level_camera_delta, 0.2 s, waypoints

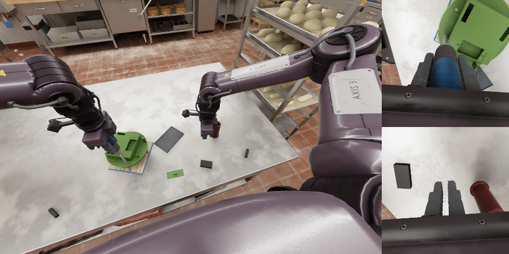R 66 563 370, 0 100 0, 3 0 100, 7. L -280 444 251, 0 100 -1, -20 1 98, 34. Base. Head -18 53. Camera 676, 0 80 60, 100 0 0

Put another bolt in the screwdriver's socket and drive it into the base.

R500500500500500500501 L500501498500500501466 B500500500
